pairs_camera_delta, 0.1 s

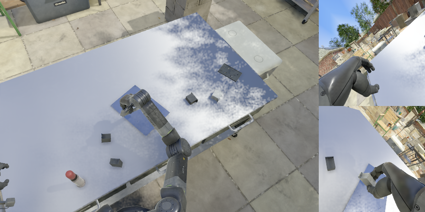R -171 25 1225, 1 55 84, -74 -55 37, 13, tips 14 34 124, 23 62 125, 6 63 124, -10 43 56, -22 42 51. L -649 288 939, -15 10 98, 21 98 -6, 43, tips 15 -17 124, 24 -76 125, 7 -76 125, -10 -40 66, -21 -39 60. Base. Camera 1244, 4 -50 -87

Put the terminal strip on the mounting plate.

R: position x=+39 y=-4 z=+39 rotation rx=+12.4 ry=+6.5 rz=-3.9 grip=-13 thumb thumb_x=+3 thumb_y=+24 thumb_z=-10 index index_x=-2 index_y=-13 index_z=-5 middle middle_x=+0 middle_y=-11 middle_z=-5 ring ring_x=+0 ring_y=+0 ring_z=+0 little little_x=+1 little_y=-1 little_z=+0 | L: position x=-1 y=+2 z=+1 rotation rx=+0.1 ry=+0.1 rz=-0.4 thumb thumb_x=+0 thumb_y=+0 thumb_z=+0 index index_x=+0 index_y=+0 index_z=+0 middle middle_x=+0 middle_y=+0 middle_z=+0 ring ring_x=+0 ring_y=+0 ring_z=-1 little little_x=+0 little_y=+0 little_z=-1 | base forward=+0 left=+0 turn_left=+0.0
